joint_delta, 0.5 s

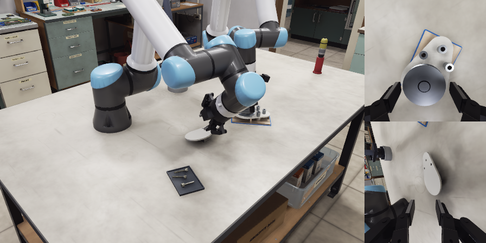R joints -8 18 104 76 82 98, 444 -303 122, -68 24 -69, 66 -22 -72, 40. L joints 41 22 109 129 97 -79, 406 -13 61, 6 13 -99, 87 -49 -1, 85. Camera 1019 -997 628, -61 62 -50, 71 70 0

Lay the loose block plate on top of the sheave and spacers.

R506522561587498506500 L464533313244390429467
